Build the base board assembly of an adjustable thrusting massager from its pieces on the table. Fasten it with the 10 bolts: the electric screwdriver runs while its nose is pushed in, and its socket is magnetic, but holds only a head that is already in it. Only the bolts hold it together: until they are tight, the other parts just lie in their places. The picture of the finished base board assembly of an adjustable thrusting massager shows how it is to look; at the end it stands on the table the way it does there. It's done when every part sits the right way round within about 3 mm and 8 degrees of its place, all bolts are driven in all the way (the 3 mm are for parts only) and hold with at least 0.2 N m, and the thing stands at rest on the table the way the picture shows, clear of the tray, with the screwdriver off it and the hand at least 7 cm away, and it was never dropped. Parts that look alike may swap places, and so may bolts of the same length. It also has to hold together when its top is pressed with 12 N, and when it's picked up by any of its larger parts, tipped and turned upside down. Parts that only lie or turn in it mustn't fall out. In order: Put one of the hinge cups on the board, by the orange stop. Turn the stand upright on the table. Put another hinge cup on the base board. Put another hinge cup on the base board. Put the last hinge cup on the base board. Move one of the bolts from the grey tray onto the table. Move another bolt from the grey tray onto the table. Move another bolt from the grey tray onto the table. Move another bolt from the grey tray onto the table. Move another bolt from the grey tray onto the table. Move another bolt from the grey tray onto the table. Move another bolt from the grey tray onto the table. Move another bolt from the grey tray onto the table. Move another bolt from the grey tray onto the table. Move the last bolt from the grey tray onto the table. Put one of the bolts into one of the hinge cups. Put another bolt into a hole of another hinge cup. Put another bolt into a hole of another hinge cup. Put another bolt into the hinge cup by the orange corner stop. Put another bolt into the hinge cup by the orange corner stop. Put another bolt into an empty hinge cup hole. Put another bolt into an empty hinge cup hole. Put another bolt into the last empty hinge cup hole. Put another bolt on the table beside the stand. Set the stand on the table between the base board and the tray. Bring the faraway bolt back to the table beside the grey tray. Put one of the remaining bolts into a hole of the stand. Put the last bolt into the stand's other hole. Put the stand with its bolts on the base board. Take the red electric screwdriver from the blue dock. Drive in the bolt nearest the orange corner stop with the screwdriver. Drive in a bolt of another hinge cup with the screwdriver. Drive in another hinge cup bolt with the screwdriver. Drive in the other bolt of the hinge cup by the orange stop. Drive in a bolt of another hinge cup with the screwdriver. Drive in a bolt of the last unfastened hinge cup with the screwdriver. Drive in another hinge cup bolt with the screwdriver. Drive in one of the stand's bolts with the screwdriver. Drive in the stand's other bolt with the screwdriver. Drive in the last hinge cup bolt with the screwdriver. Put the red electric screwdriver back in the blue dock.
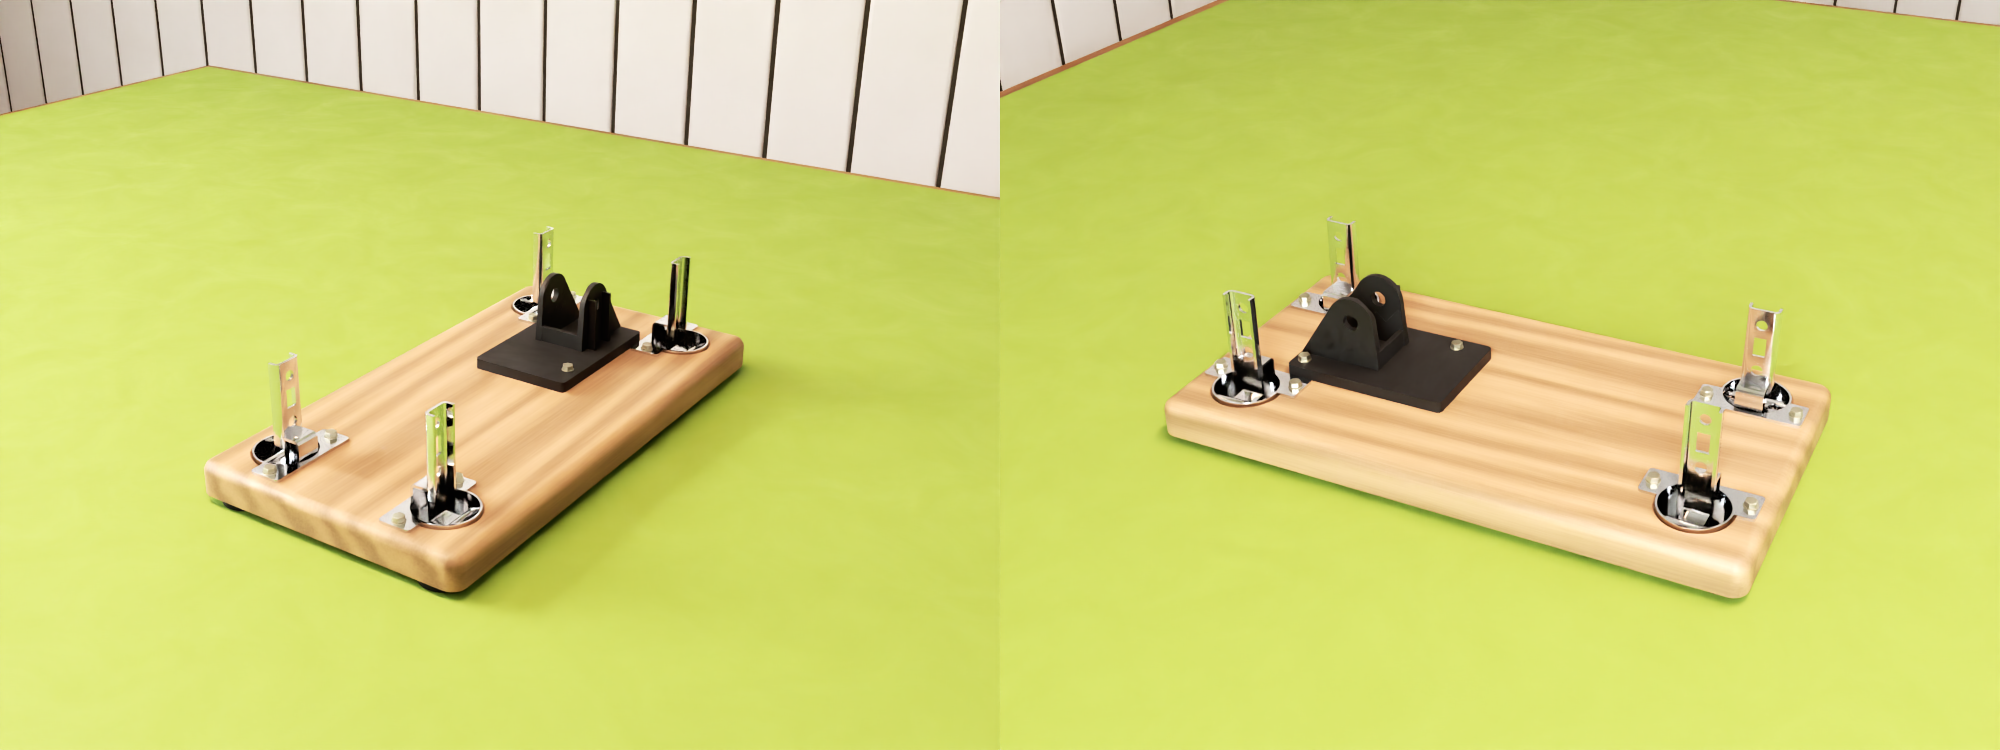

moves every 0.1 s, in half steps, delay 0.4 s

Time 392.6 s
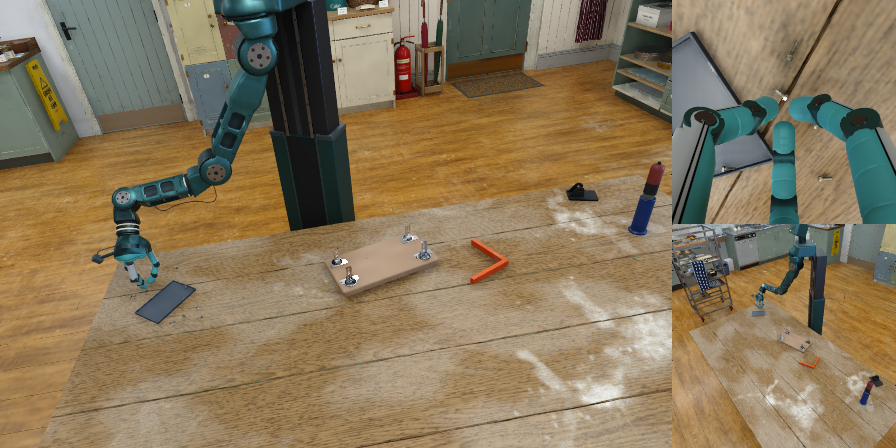C534 R342705505500599490492510599011t500486653i512507653m488507652e403639549

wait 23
Ri501500500
R504496499500498500500t500494500i506503500m495503500
R508490500498496501500t500488500i510506500m490506500
R528486502494488506500t500485500i513508500m487508500
R552484507487476512500
R574488511483466520500
R585494512480460523500
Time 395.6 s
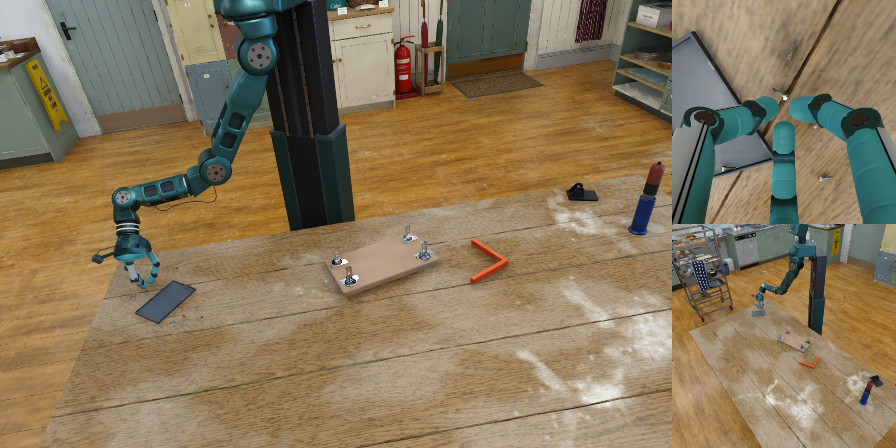C534 R342705505500599490492510599014t500485653i513507653m487507652e403639549

R589500513480458525500
R588506513483460526500
R570512510487470521500
R547518504491480513500
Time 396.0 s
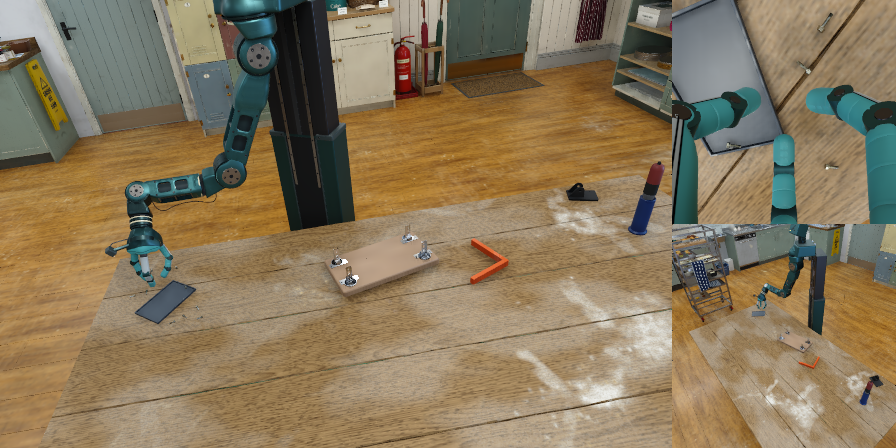C534 R352702506494598481475517595042t500470653i525515653m475514652e415646554

R524518503496488507500
R509512502
R502506499
hold
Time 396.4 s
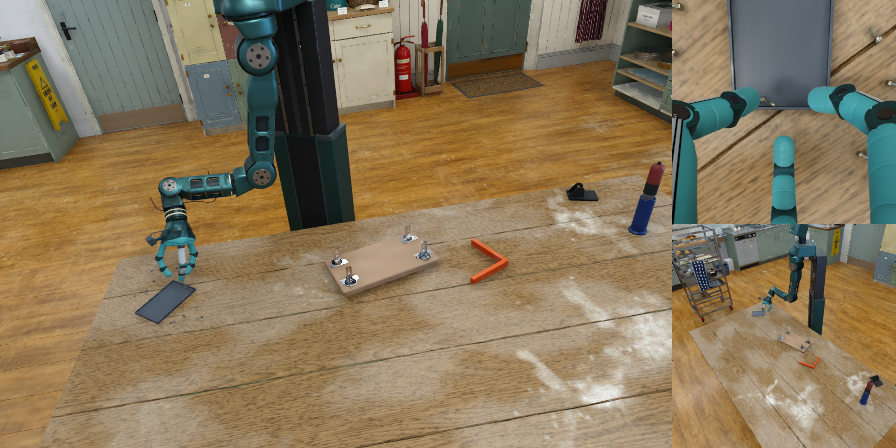C534 R370702508483592466446521582044t500470653i526515653m474515652e434651560

hold
hold
hold
hold
